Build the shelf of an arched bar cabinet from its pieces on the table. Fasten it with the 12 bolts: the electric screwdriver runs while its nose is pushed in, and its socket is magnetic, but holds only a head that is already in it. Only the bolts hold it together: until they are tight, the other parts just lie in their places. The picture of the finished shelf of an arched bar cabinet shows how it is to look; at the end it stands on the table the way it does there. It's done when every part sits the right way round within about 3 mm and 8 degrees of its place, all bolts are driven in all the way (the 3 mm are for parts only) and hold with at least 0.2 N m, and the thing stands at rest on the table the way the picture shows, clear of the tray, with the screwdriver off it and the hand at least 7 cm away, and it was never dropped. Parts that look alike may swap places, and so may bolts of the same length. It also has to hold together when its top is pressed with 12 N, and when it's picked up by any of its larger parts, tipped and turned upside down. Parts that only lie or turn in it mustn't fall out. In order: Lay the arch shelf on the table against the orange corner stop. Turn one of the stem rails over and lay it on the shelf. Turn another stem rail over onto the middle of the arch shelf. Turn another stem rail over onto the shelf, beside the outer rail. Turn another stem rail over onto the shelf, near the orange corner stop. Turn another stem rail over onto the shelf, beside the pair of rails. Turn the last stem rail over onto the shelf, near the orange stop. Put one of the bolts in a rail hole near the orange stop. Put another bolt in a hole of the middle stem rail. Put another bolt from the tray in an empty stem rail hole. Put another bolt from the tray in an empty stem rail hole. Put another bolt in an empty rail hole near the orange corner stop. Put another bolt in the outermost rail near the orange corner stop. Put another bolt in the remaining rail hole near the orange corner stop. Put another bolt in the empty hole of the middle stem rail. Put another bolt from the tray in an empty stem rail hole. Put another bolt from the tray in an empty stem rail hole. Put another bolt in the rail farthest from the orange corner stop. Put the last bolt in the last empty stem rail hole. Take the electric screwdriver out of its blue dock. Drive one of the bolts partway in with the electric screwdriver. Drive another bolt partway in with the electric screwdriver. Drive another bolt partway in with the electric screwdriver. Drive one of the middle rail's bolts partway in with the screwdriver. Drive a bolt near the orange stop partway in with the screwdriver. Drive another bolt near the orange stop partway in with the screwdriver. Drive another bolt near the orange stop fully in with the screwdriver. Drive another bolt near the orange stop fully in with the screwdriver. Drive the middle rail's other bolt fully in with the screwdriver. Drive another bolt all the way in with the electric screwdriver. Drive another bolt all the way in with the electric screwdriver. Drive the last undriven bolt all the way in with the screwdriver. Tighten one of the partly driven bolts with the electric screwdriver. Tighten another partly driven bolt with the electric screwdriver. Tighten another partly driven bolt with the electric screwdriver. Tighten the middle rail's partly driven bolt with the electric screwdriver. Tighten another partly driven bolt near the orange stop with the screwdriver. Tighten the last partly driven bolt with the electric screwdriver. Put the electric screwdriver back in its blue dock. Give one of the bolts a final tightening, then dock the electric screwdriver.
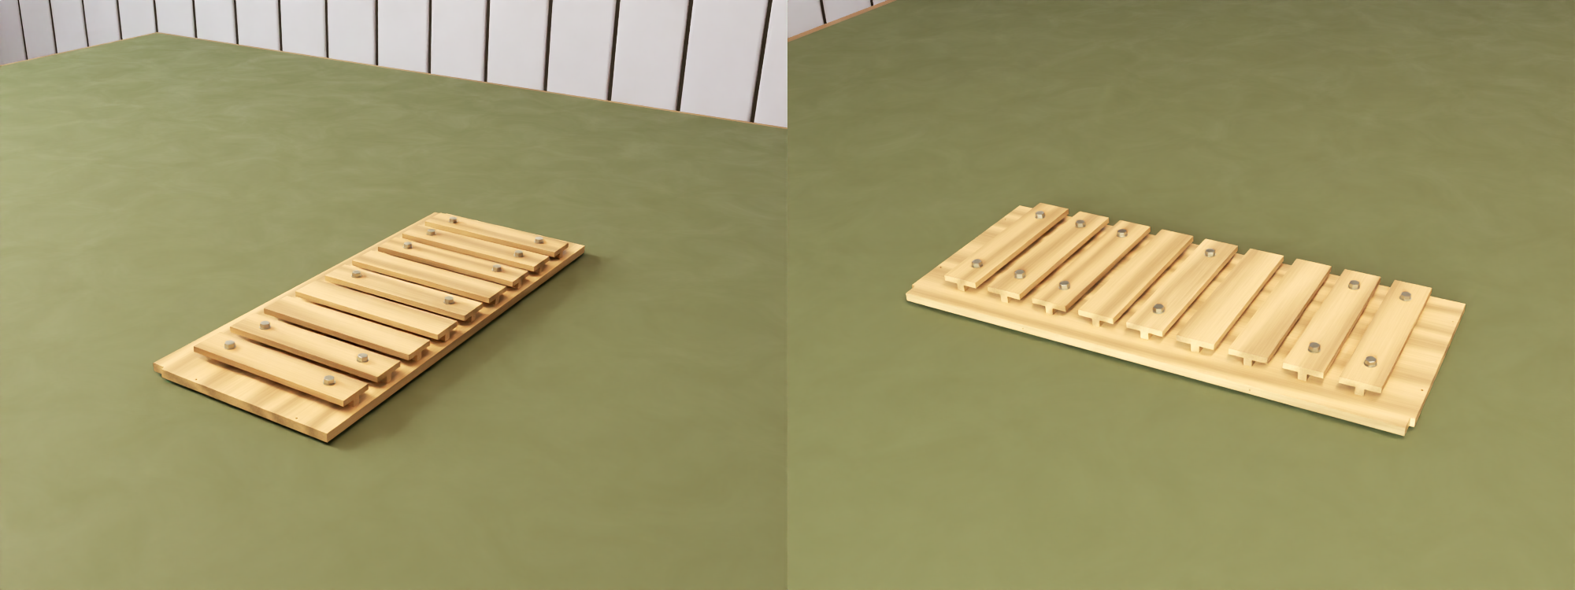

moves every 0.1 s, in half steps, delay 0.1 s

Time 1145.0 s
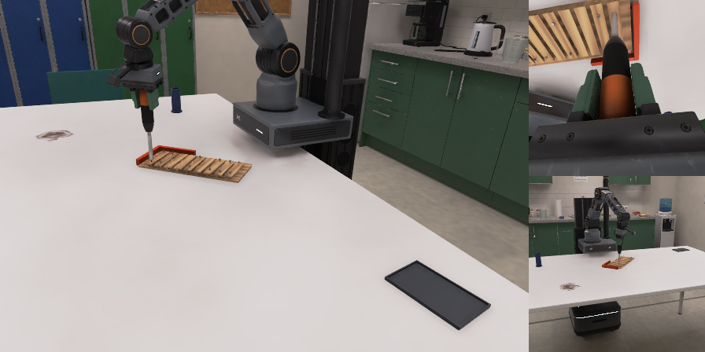C524 R421572523504599515403500524033e476483564

hold
hold
hold
hold
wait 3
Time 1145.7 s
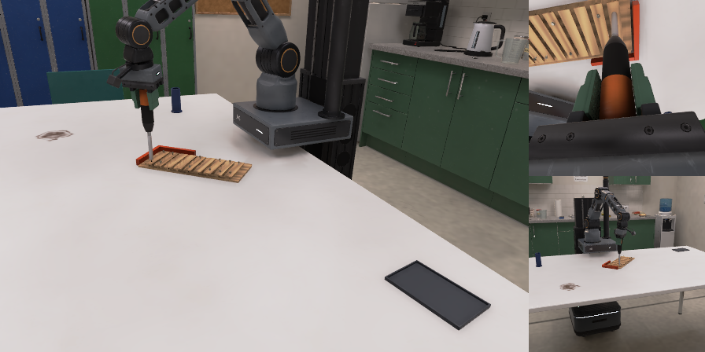C524 R421572523504599515403500524033e476483564

R500500500
R500502500
R500504500
R500506500
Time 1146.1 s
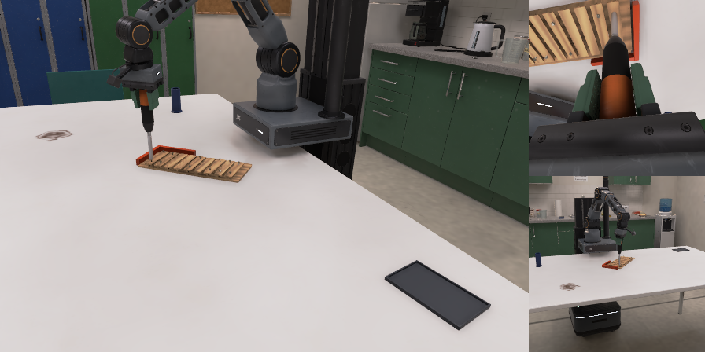C524 R421572523504599515403500524033e476483564

R500508500
hold
R501508502
hold
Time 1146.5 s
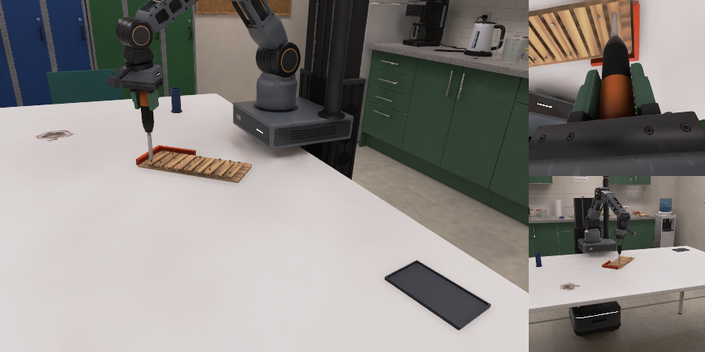C524 R421572523503599515403500524033e476483564

hold
hold
R499508498
hold
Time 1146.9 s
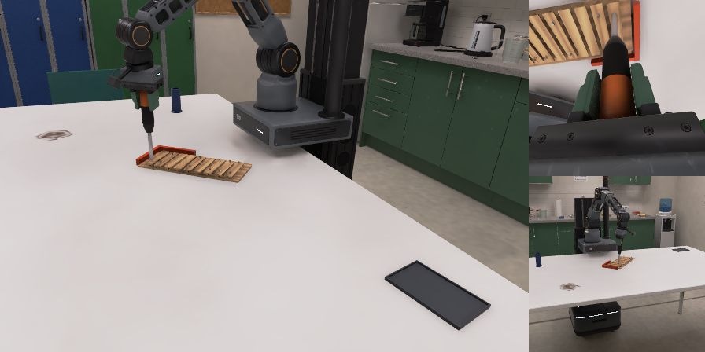C524 R421572523504599515403500524033e476484564

hold
hold
R500506500498500501500
hold
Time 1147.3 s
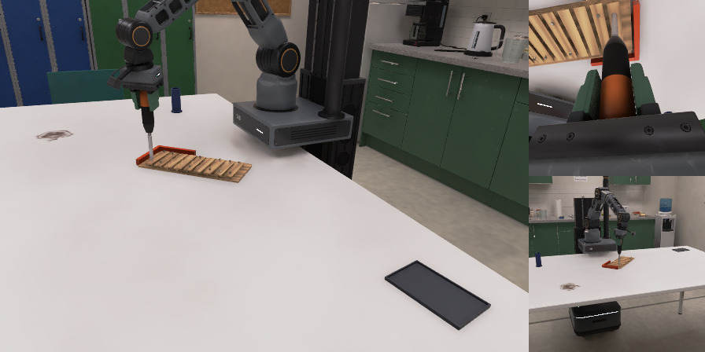C524 R421573523504599515403500524033e475484564

hold
hold
hold
hold
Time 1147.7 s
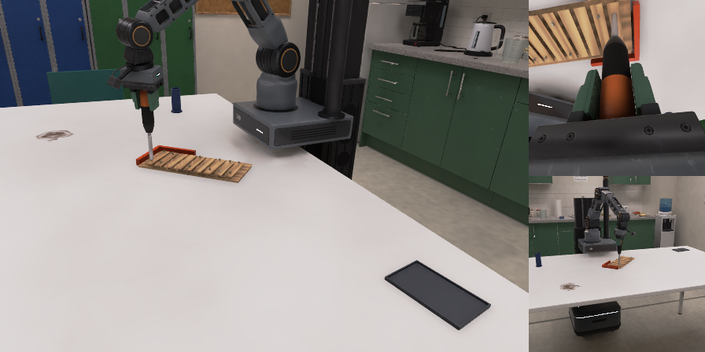C524 R421572523504599515403500524033e476484564

hold
hold
hold
hold
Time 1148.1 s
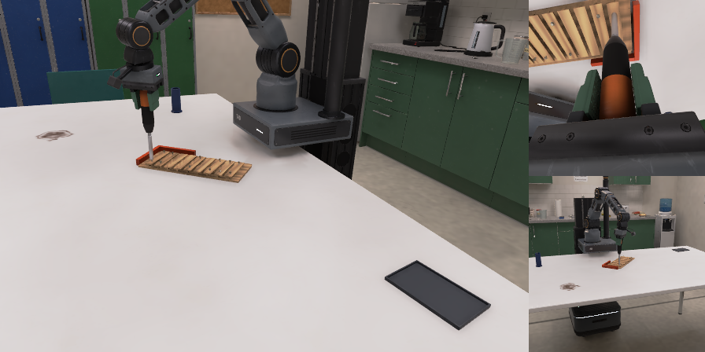C524 R421572523504599515403500524033e476484564

hold
hold
hold
hold
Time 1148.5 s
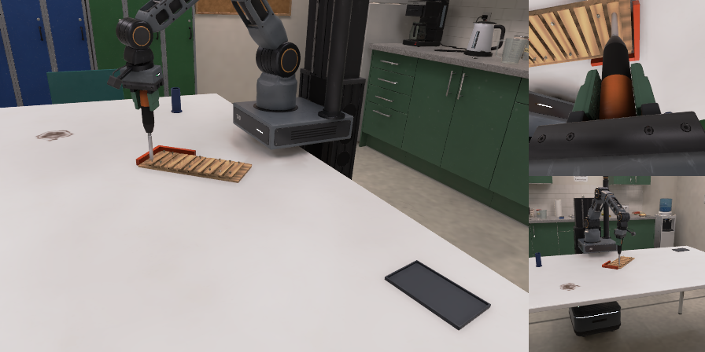C524 R421572523504599515403500524033e476484564

hold
hold
hold
hold
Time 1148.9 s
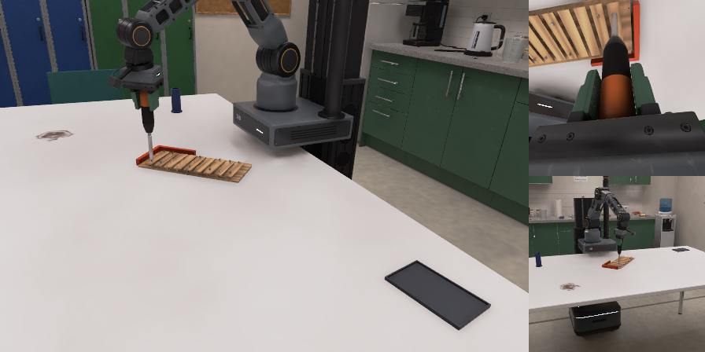C524 R421572523504599515403500524033e476484564

hold
hold
hold
hold
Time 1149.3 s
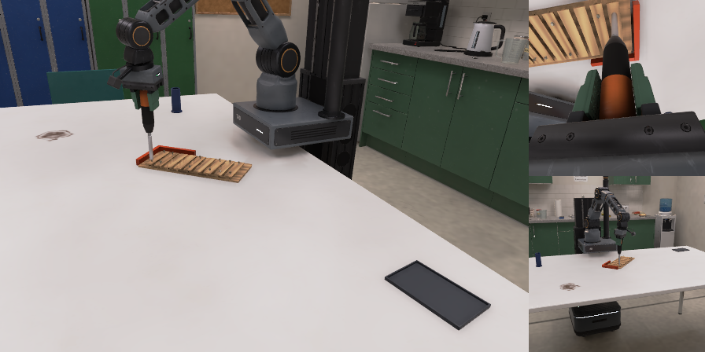C524 R421572523504599515403500524033e476484564

hold
hold
R500508500
R499510498
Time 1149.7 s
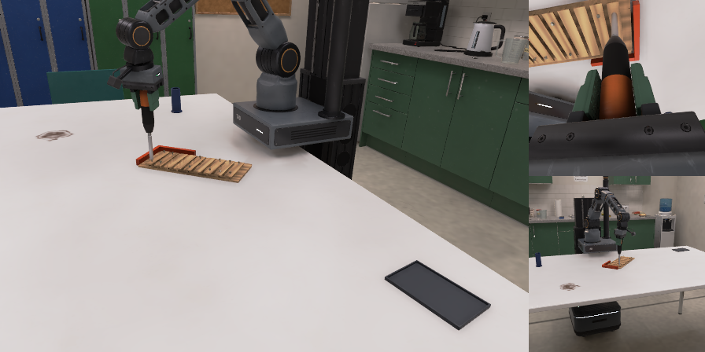C524 R421573523504599515403500524033e476484564

hold
hold
R498508501
hold
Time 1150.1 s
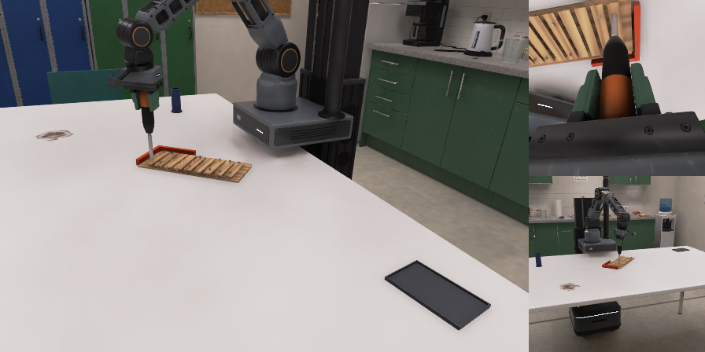C524 R421573523504599515403500524033e475484564

hold
hold
hold
hold
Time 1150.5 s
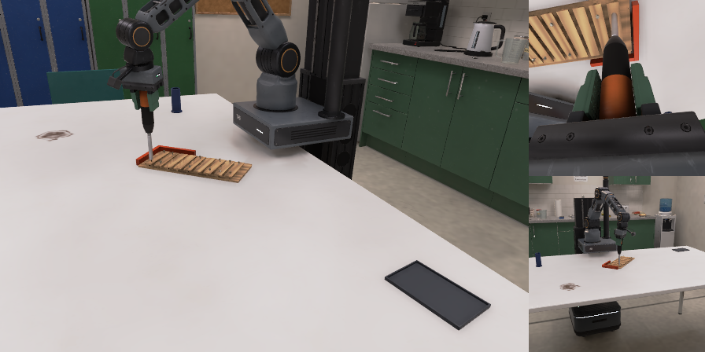C524 R421573523503599516403500524033e475484564

hold
hold
hold
hold
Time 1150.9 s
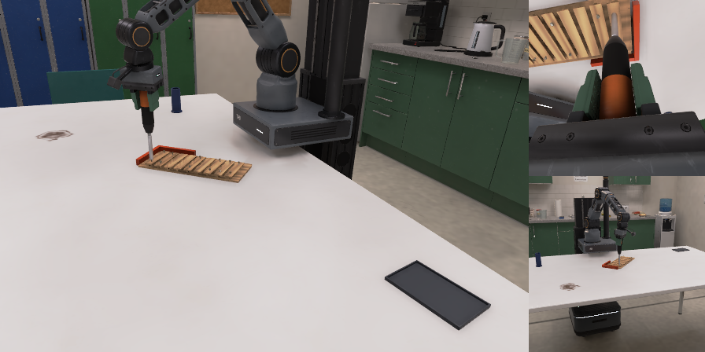C524 R421573523504599516403500524033e475484564

hold
R500508500
hold
hold
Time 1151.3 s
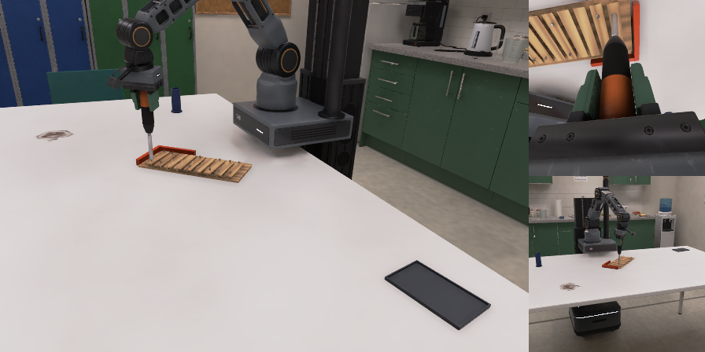C524 R421573523504599515403500524033e475484564

hold
hold
hold
hold
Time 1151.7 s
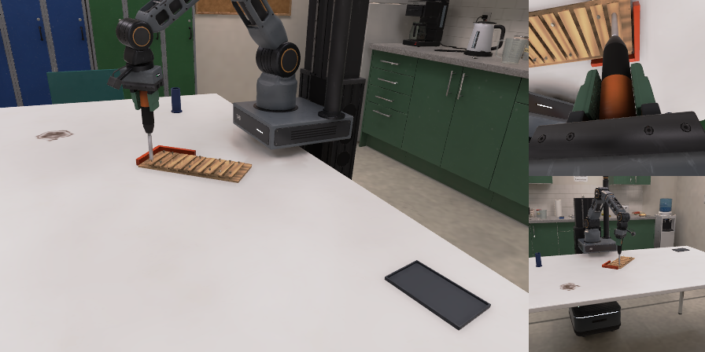C524 R421573523504599515403500524033e475484564

hold
hold
hold
hold
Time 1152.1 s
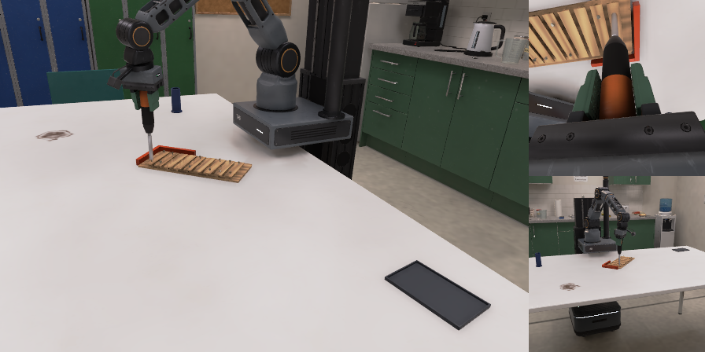C524 R421573523504599515403500524033e475484564

hold
hold
hold
hold
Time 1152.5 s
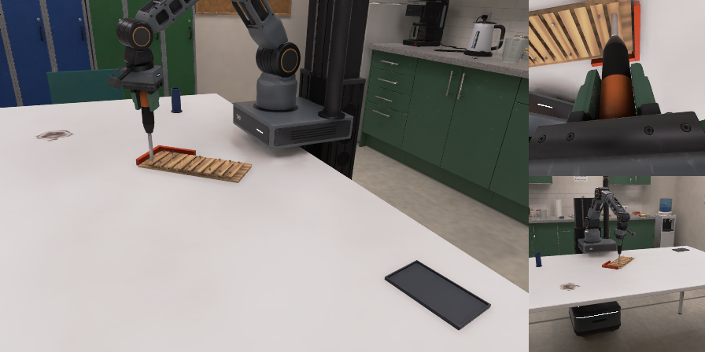C524 R421573523504599515403500524033e475484564

hold
hold
R498506501
R498500501
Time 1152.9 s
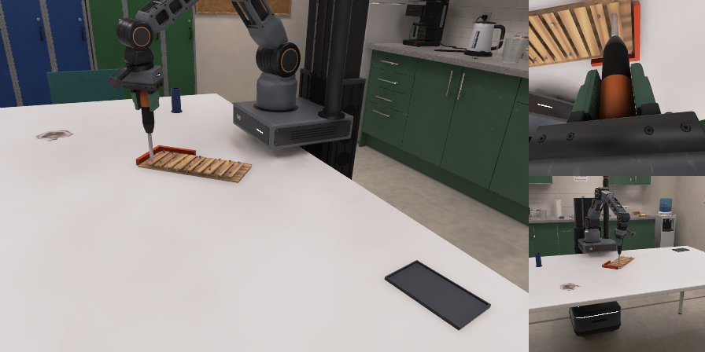C524 R421573523504599515403500524033e475484564

R500496500
R500498500
R500498500
R500498500
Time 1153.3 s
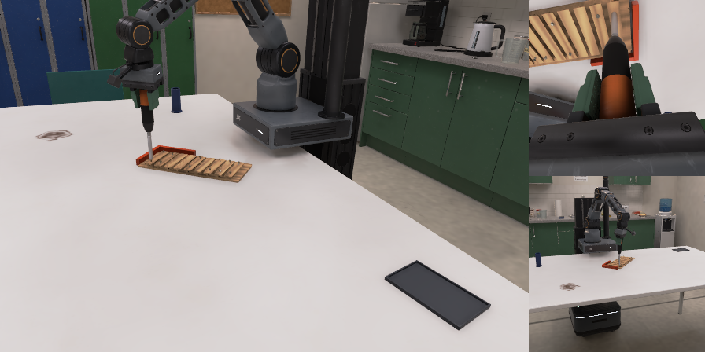C524 R421572523503599515403499524033e476483564

hold
hold
hold
hold
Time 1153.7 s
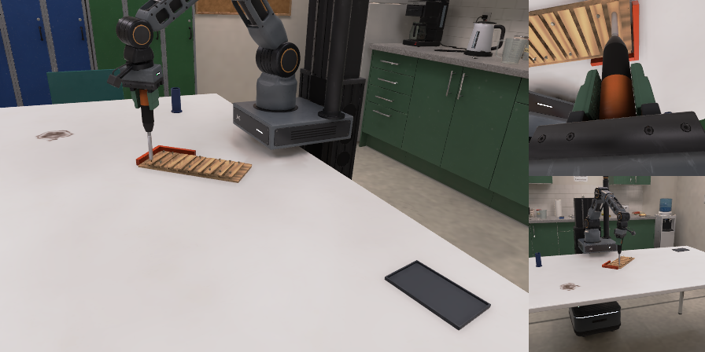C524 R421572523503599515403500524033e476483564

hold
hold
hold
hold
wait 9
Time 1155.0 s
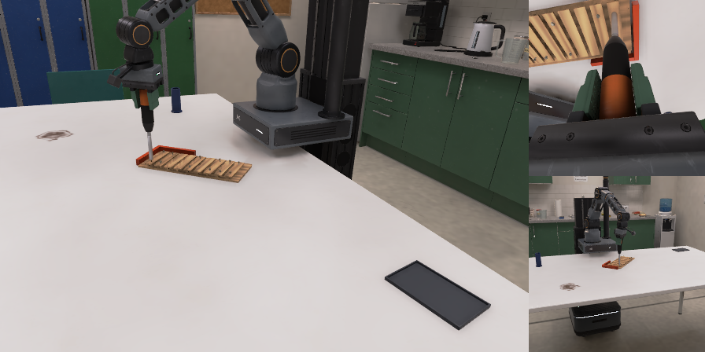C524 R421572523503599515403500524033e476483564

hold
hold
hold
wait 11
R498498499
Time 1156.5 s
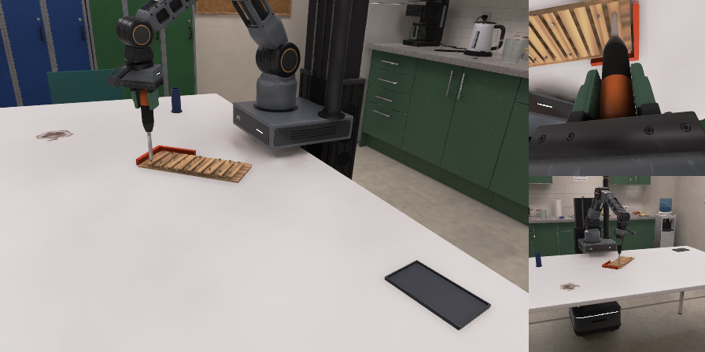C524 R421572523503599515403500524033e476483564

R499498498
hold
R504498499
R504498501
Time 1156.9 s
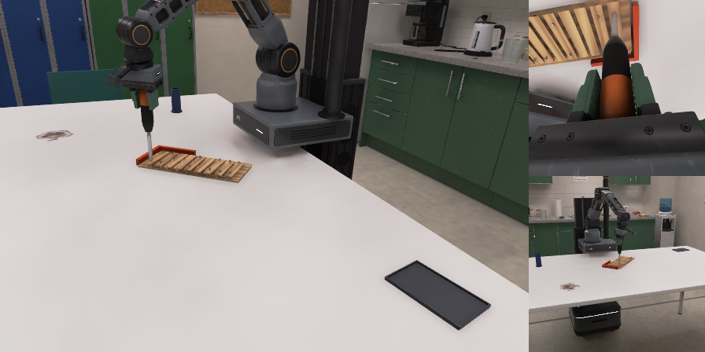C524 R421572522503599515403499524033e476483564

R503498503
hold
R499498502
R497498503
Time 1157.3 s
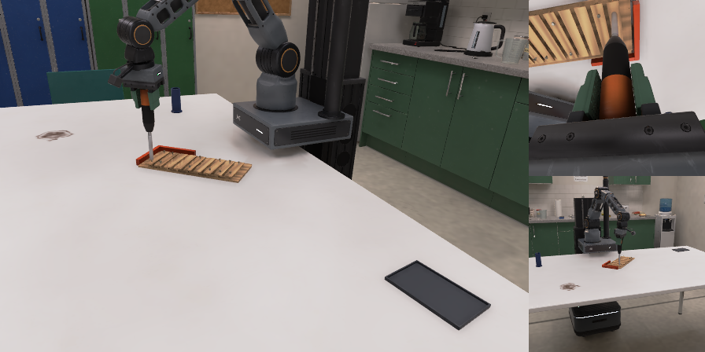C524 R421572523503599515403500524033e476483564

R496498501
hold
R499498498
R499498498
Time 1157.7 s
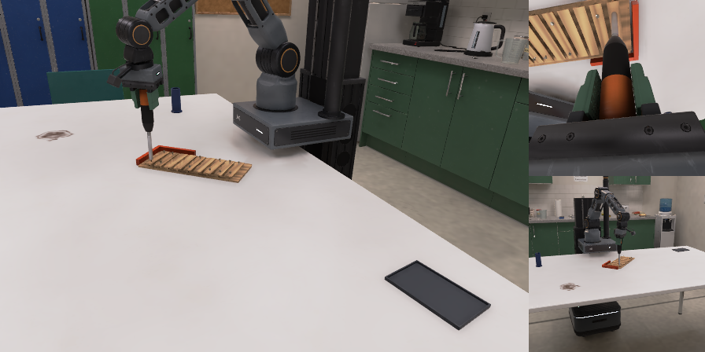C524 R421572523503599515403500524033e476483564

hold
R502500499
hold
R502502499
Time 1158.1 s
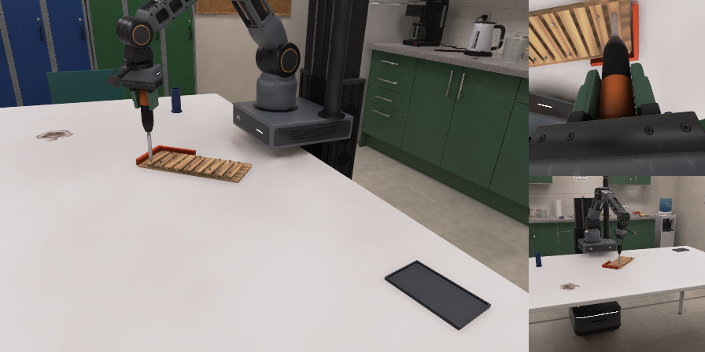C524 R421572523503599515403499524033e476483564

hold
R500498500
hold
hold
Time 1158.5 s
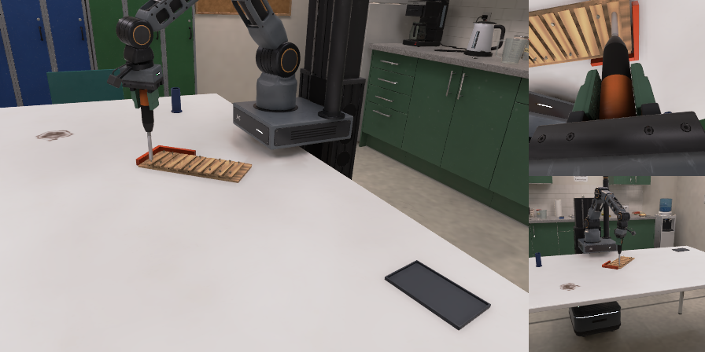C524 R421572523503599515403500524033e476483564

hold
hold
hold
hold
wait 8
